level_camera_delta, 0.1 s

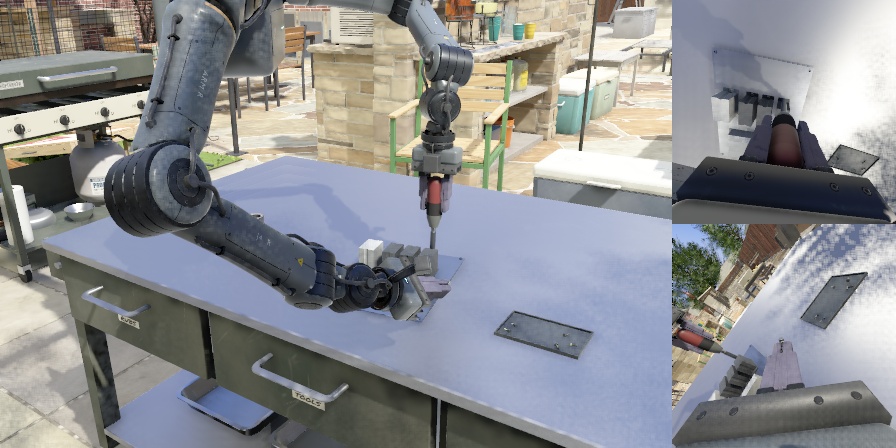R 167 506 989, 76 32 57, 35 54 -76, 2. L 196 445 1262, -3 100 -4, 90 0 -43, 34. Base. Camera 601, -1 36 93, 100 3 0

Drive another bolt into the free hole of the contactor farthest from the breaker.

R485498500484492475498 L499503501500500500476 B500500500
